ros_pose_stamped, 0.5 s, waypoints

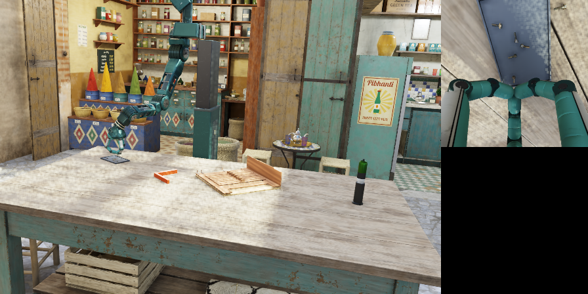R 269 444 47, 0 0 -100, -92 -39 0, 2, tips 0 -11 133, 7 4 135, -7 4 134. Base. Camera -733 2298 605, 21 -95 -23, -97 -23 5
pose: {position: {x: 0.2688, y: 0.4439, z: 0.0473}, orientation: {x: 0.833, y: -0.553, z: 0.000, w: 0.001}}
gripper: {position: 0.0016}
thumb: {thumb_x: 0.0000, thumb_y: -0.0105, thumb_z: 0.1332}
index: {index_x: 0.0073, index_y: 0.0042, index_z: 0.1347}
middle: {middle_x: -0.0072, middle_y: 0.0041, middle_z: 0.1343}
base: {forward: 0.0000, left: 0.0000, turn_left: 0.000}

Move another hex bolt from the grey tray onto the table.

pose: {position: {x: 0.2687, y: 0.4446, z: 0.0416}, orientation: {x: 0.833, y: -0.553, z: -0.004, w: -0.002}}
gripper: {position: 0.0090}
thumb: {thumb_x: 0.0000, thumb_y: -0.0127, thumb_z: 0.1361}
index: {index_x: 0.0112, index_y: 0.0066, index_z: 0.1370}
middle: {middle_x: -0.0112, middle_y: 0.0066, middle_z: 0.1369}
base: {forward: 0.0001, left: 0.0000, turn_left: 0.000}
